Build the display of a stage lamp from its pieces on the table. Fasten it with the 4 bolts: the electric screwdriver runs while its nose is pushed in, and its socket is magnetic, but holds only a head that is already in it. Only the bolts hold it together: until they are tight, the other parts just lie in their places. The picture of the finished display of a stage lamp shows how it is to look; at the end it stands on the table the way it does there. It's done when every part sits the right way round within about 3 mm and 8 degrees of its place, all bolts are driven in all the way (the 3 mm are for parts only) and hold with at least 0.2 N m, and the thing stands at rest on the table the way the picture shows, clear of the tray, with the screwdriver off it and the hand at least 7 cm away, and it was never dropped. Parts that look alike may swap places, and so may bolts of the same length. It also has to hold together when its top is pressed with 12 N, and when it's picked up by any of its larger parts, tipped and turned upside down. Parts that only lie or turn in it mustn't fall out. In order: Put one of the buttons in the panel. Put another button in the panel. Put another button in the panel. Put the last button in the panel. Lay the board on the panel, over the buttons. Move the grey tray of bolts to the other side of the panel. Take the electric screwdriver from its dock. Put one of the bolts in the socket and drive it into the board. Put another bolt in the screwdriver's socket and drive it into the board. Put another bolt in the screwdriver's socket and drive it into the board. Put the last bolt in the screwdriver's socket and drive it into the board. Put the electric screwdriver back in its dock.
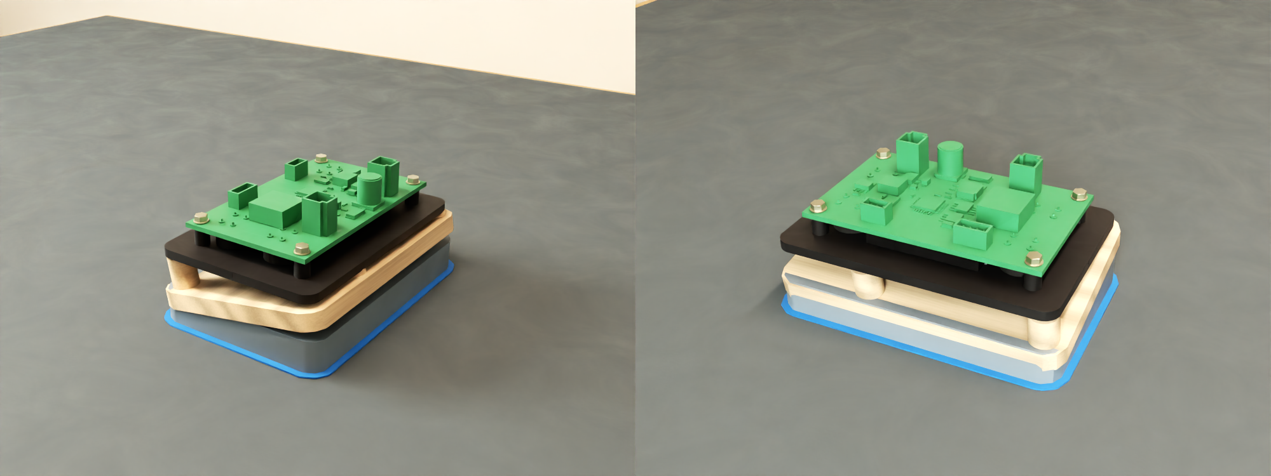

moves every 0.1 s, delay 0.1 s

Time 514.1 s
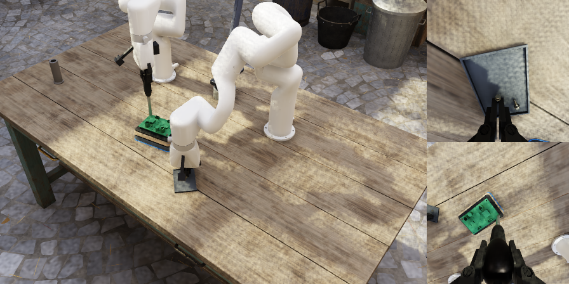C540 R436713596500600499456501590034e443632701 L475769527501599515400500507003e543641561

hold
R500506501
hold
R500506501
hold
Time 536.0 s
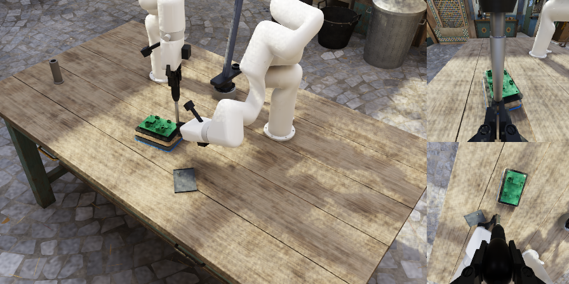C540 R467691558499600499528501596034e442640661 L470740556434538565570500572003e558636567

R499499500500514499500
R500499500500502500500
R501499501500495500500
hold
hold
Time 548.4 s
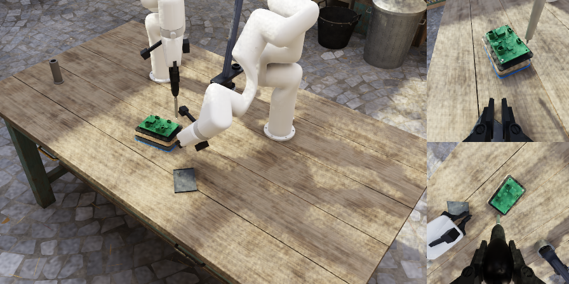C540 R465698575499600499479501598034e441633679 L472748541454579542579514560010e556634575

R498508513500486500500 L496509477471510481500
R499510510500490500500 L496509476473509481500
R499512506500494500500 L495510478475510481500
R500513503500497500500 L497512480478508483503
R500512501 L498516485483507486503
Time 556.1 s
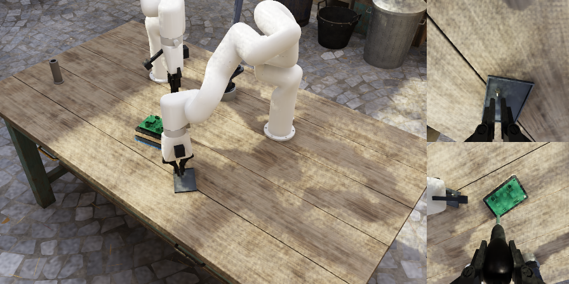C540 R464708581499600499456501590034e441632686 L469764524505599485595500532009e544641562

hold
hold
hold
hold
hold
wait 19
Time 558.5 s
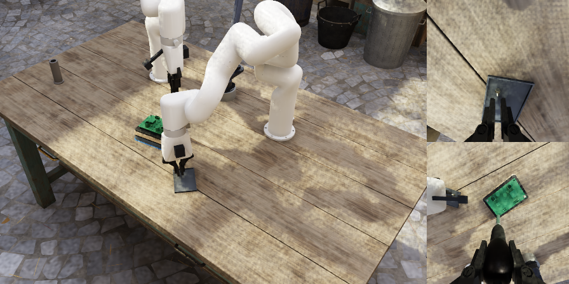C540 R464708581499600499456501590034e441632686 L469764524505599485595500532009e544641562

hold
hold
hold
hold
hold
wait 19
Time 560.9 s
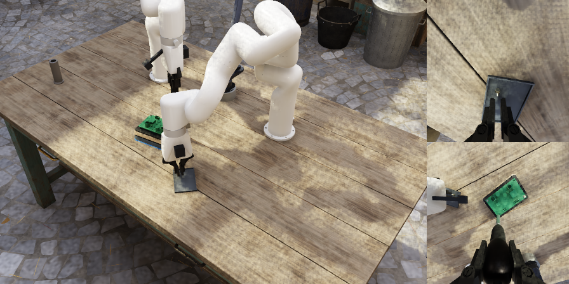C540 R464708581499600499456501590034e441632686 L469764524505599485595500532009e544641562

hold
hold
hold
hold
hold
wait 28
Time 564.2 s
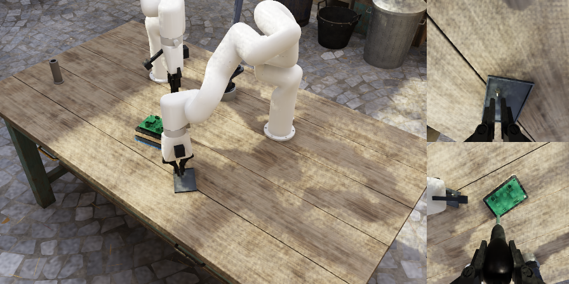C540 R464708581499600499456501590034e441632686 L469764524505599485595500532009e544641562

hold
hold
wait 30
L501502500
L501504499500499500500
L502506499
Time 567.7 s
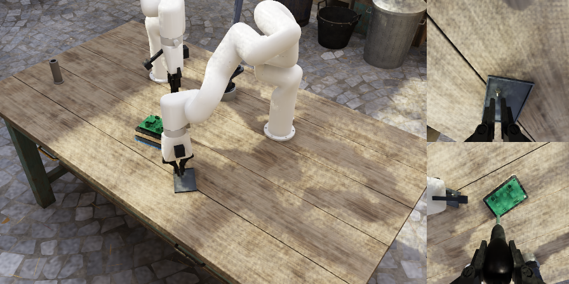C540 R464708581499600499456501590034e441632686 L469765524505599485595500532009e544641562

L500506499
L500506500
L500505500
L500503500
L500503500
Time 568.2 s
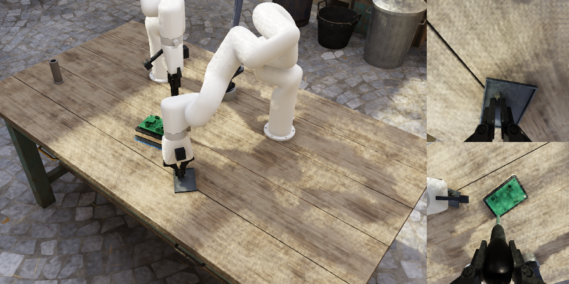C540 R464708581499600499456501590034e441632686 L470768523505599486595500532009e543642560

L500502500
hold
L500501500
hold
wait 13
L500501500500500500495
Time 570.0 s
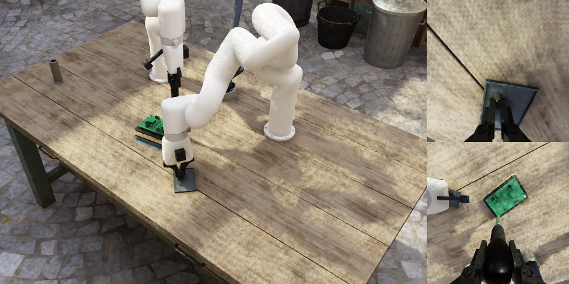C540 R464708581499600499456501590034e441632686 L470769523505599486595500532009e542642560

hold
hold
L500500500500500500494
L500498500
hold
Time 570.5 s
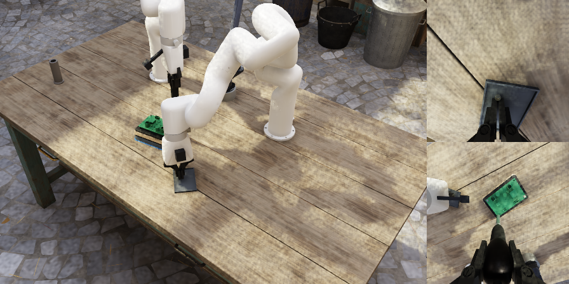C540 R464708581499600499456501590034e441632686 L470769523505599486595500532003e542642560

L500501500
hold
hold
hold
hold
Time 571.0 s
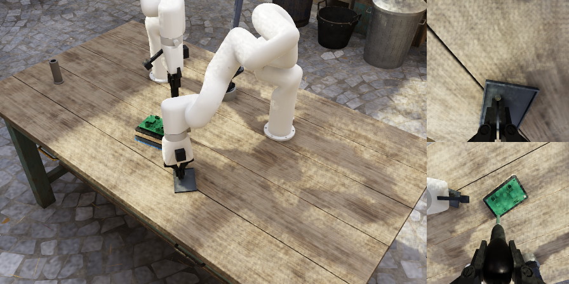C540 R464708581499600499456501590034e441632686 L470769523505599486595500532003e542642560

hold
hold
hold
hold
hold
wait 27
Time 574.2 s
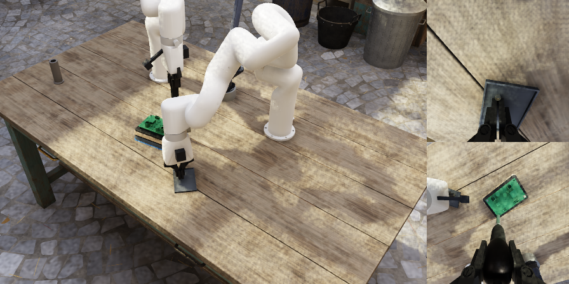C540 R464708581499600499456501590034e441632686 L470769523505599486595500532003e542642560

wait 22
R500500500
R500502500
R500503501
R501504501
R501503500
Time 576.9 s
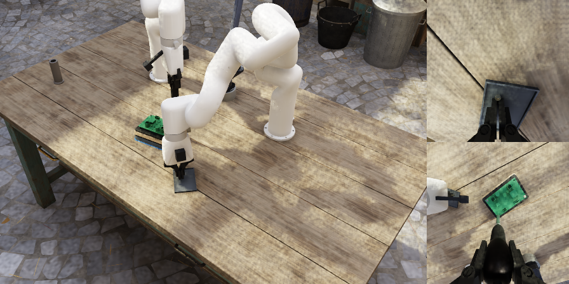C540 R464710582499600499456501590034e441632685 L470769523505599486595500532003e542642560

hold
R500501500
hold
hold
hold
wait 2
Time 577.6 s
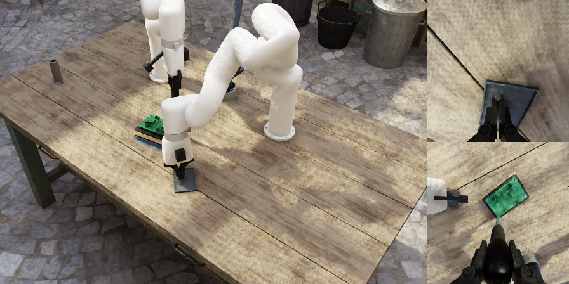C540 R464711582499600499456501590034e441632685 L470769523505599486595500532003e542642560

R500500500
R500503500
R500505500
R500506500
R500506500
R500507500
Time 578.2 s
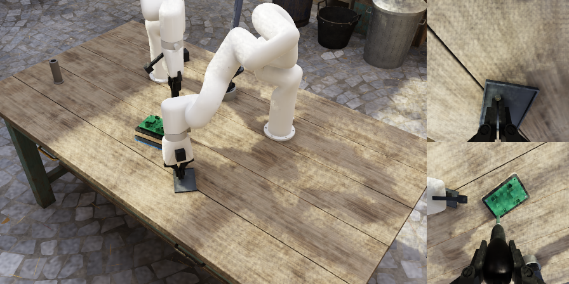C540 R464712581499600499456501590034e441632685 L470769523505599486595500532003e542642560

R500507500
hold
R500506501
R500507501
hold
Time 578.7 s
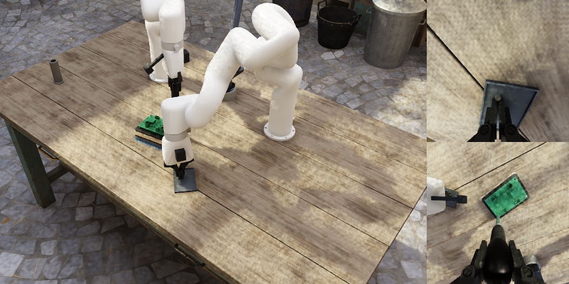C540 R464713581499600499456500590034e441632684 L470769523505599486595500532003e542642560

hold
R499507501
hold
hold
hold
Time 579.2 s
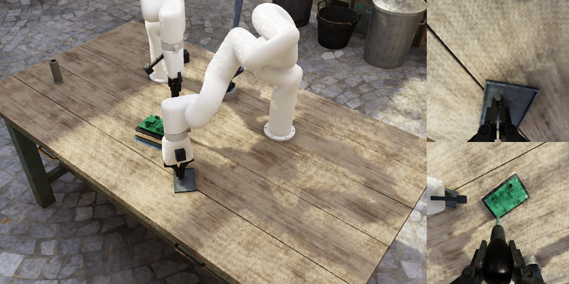C540 R464713581499600499456500590034e441632684 L470769523505599486595500532003e542642560

R500507501
hold
R500507501
hold
hold
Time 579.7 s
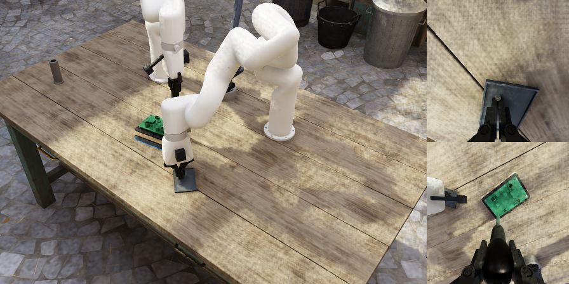C540 R464713581499600499456500590034e441632684 L470769523505599486595500532003e542642560

R500507501
hold
R500507501
hold
R499508501
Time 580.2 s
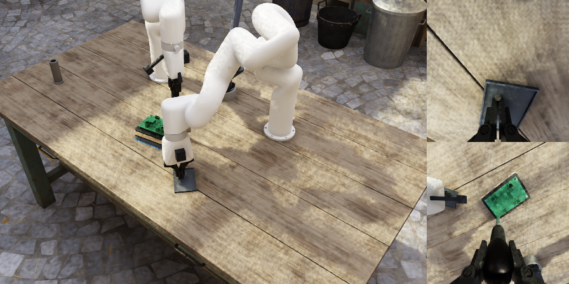C540 R464713581499600499456500590034e441632684 L470769523505599486595500532003e542642560

hold
hold
R500507501
hold
R500507501
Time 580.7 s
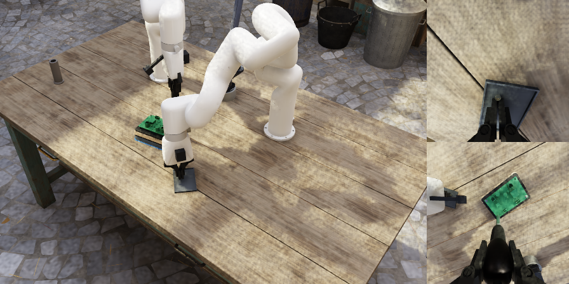C540 R464714581499600499456500590034e441632684 L470769523505599486595500532003e542642560

hold
hold
hold
R500507501
hold
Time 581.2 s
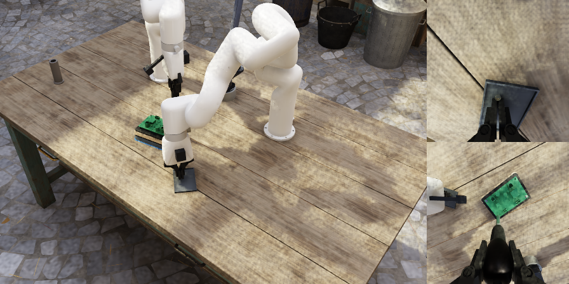C540 R464714581499600499456500590034e441632684 L470769523505599486595500532003e542642560

hold
R499507501
hold
hold
R500507501
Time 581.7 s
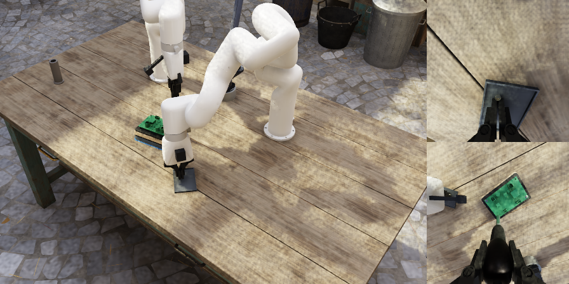C540 R464714581499600499455500589034e441632684 L470769523505599486595500532003e542642560

hold
hold
hold
R500508501
hold
R500507501
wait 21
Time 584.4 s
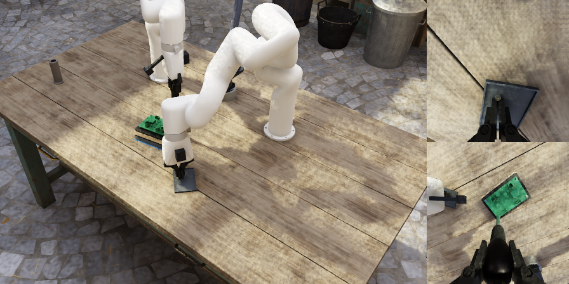C540 R464714581499600499456500590034e441632684 L470769523505599486595500532003e542642560

hold
hold
hold
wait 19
R500504501 L500498500
R500500501 L500494500
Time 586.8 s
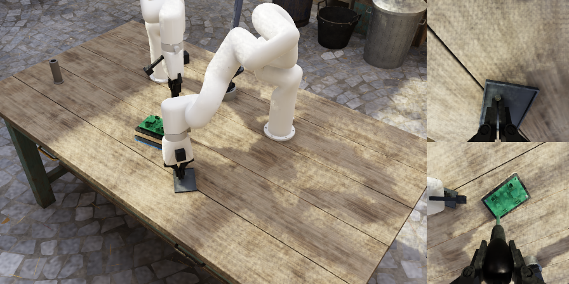C540 R464714581499600499456500590034e441632684 L470769523505599486595500532003e542642560

R500491501 L500487501500500501500
R500482500 L500482502501499501500
R500467498 L500478509503496503500
R500456495 L501476516505493505500
R501451493 L501477525509490509500
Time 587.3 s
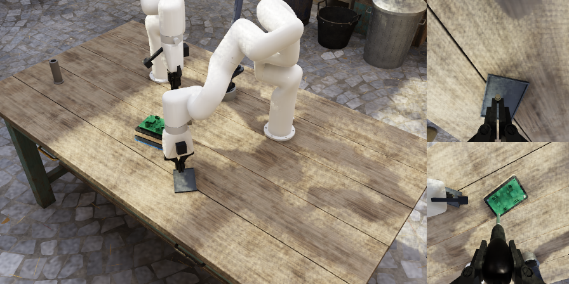C540 R464704581499600498456501590034e441632686 L470760526502599488593502536003e546639565

R502447490 L501481531514487512500
R502446489 L502486532519487515500
R502446488 L501489529521488517500
R503450483 L502492524524490518500
R503456478 L500493521526493519500
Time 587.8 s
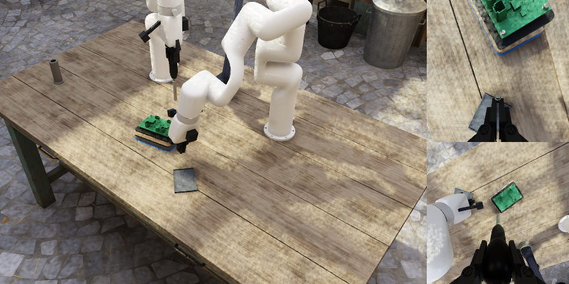C540 R465677576499600498456501590034e441633680 L471752541478596514581510557003e554633580

R503475474 L499493517526495519500
R503497473 L499493516526495519500
R504521475 L499493516527495519500
R503536480e496504490 L499493516528496519500
R502542485 L499493514525498517500
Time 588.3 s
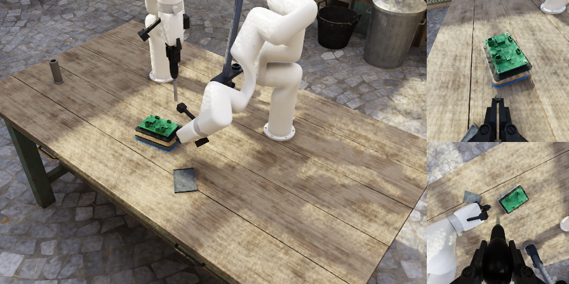C540 R467674563499600499456500590034e442639662 L470748550446568549572507569003e556633578

R502542488 L500494511522498514500
R502532492 L500495508517498510500
R501521494 L501496506512499507500
R500511497 L501498503506500504500
L500499501502500502500
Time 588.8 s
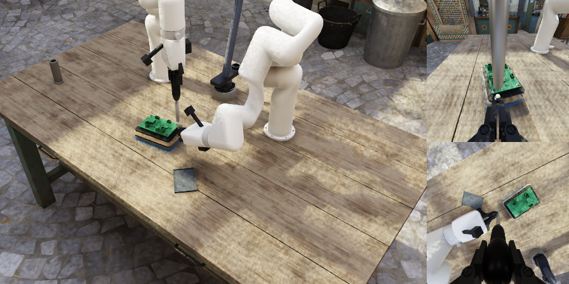C540 R468691558499600499456501590034e440640661 L470745555433539564569500572003e557637563

hold
hold
hold
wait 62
L500498500
L500495500
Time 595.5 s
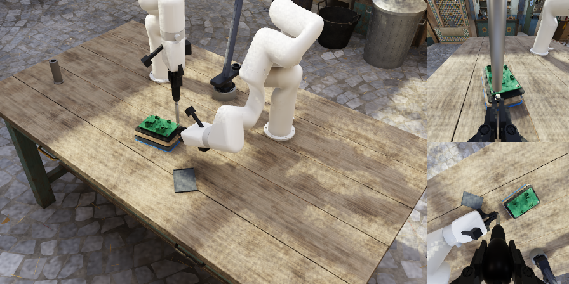C540 R467692558499600499456501590034e440640661 L470745555433537564569500572003e557638562

L499491500
L499490500
L500491500
L500494500
L500496500
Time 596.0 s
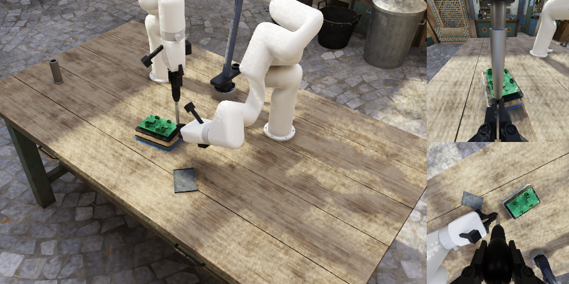C540 R467692558499600499456501590034e440640661 L470741555433538564569500572003e557636566

L500497500
hold
hold
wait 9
R500501500500503500500
R500501500500510500500
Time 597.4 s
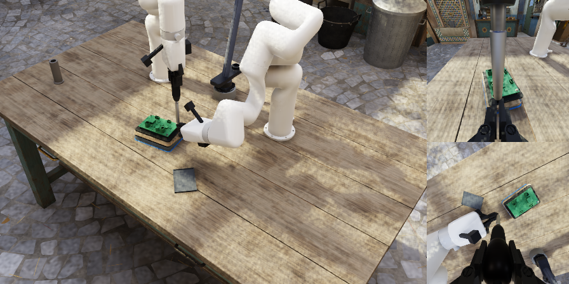C540 R467691558499600499456501590034e440640661 L470740555433538564569500572003e557636567

R500501500500517500500
R500501500500520500500
R500501500500520500500
R500499500500519500500
R500499500500516500500
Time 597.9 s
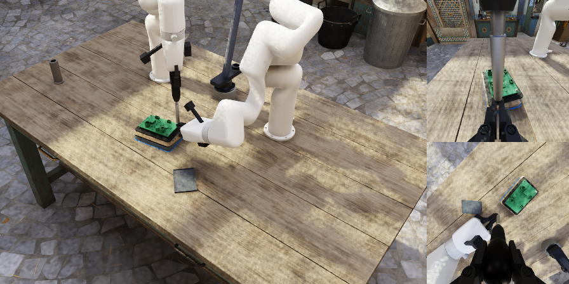C540 R467692558499600499483501598034e440640661 L470740555433538564569500572003e557636567

R500499500500505500500
R500499500500496501500
hold
hold
hold
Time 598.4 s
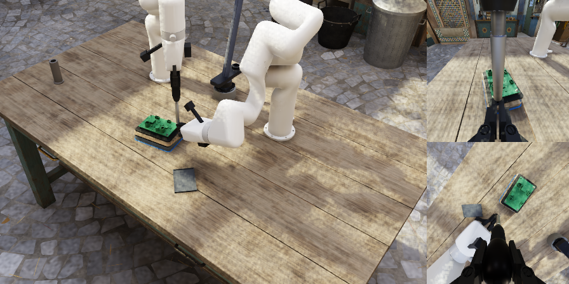C540 R467692558499600499492501600034e441640661 L470740555433537564569500572003e557636567

hold
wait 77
L500500500500500500514
L500500500500500500507
hold
hold
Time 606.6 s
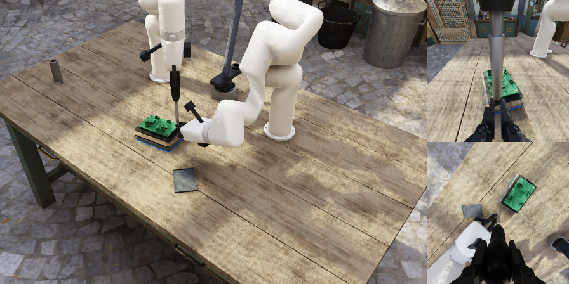C540 R467692558499600499492501600034e441640661 L470740555433537564569500572014e557636567

L500500499
R498498502500499500500 L502502497
R493498504500497500500 L505504494499500498500
R484499509500496499500 L510504492495500495500
R476502514500494499500 L512501490491500491500
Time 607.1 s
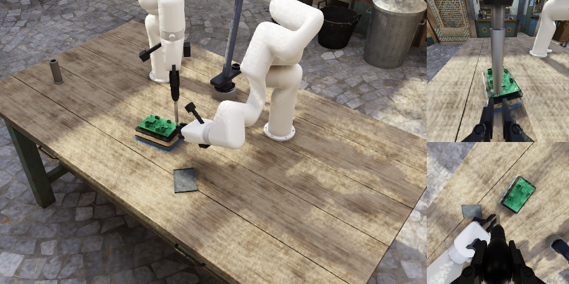C540 R466691559498600499490501599034e440639662 L471741554433538564569500572013e558636566

R467505519500492500500 L515498488486500486500
R462509523500490500500 L517494488481501482500
R457511525500489500500 L516490488478501478500
R457512525500489500500 L516489489478500477500
R459512525500489500500 L517488488477500476500e499505558
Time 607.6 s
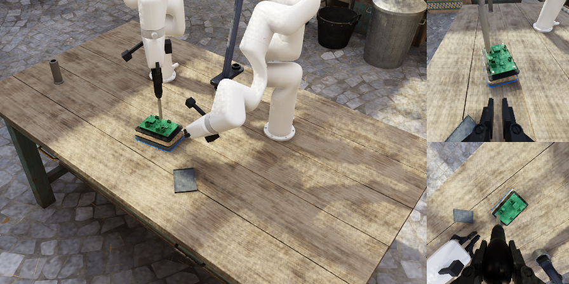C540 R448695568499600498474501597034e438634675 L479739548448570549569500572013e558632588

R460512523500489500500 L521486486476500476500
R466512519500491500500 L524482484477501477500
R476512514500493500500 L527479482479500479500
R486513509 L527477481483500482500
R491514505500499501500 L524479483487500485500e494511525
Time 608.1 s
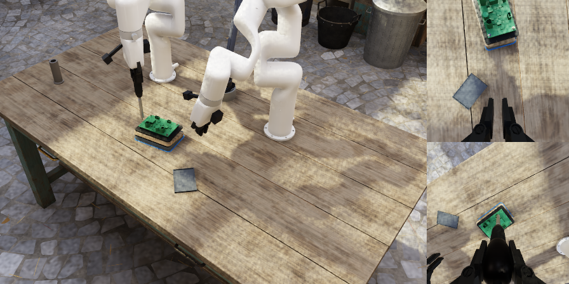C540 R430702579500600498457502590034e438632686 L490731541483597515569501572013e557637615

R497513502501499501500 L519484487491500489500
R499510500 L511490493494501493500
R501506499 L506495496
R501504500 L502499499499500499500
hold
